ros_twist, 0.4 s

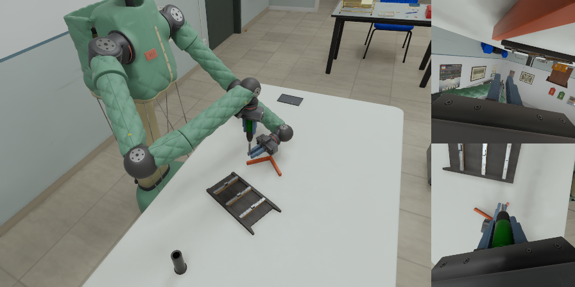R 697 -117 244, 0 0 -100, -100 0 0, 31. L 703 -109 91, -50 -86 -15, 87 -50 0, 14. Camera 1070 -1028 1011, -40 65 -65, 88 46 -8

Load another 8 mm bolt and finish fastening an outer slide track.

right_twist: {linear: {x: -0.016, y: -0.049, z: -0.006}, angular: {x: 0.00, y: 0.00, z: 0.00}}
right_gripper: {position: 0.000}
left_twist: {linear: {x: 0.036, y: 0.083, z: 0.009}, angular: {x: -0.02, y: -0.13, z: -0.02}}
left_gripper: {position: 0.014}
